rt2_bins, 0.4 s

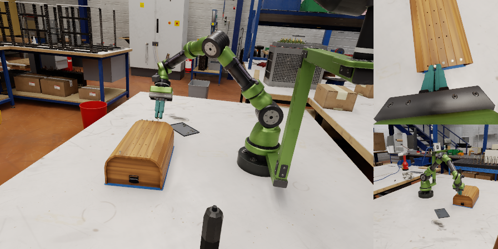R 429 -58 134, -6 55 -83, 99 10 0, 6. Camera 163 890 493, 14 -92 -37, -98 -18 7

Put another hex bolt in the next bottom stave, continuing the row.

0 129 133 125 128 128 128 255
